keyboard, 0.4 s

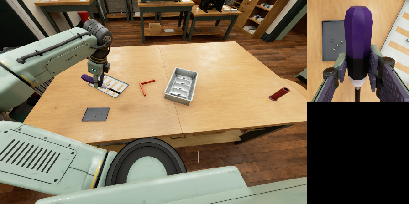R -293 372 399, -42 91 1, 4 0 100, 30. Base. Head -8 54. Camera 1337, 0 81 59, 100 0 0

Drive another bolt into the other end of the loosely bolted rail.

> d101 r32 w48 i2 e15 j9 x30
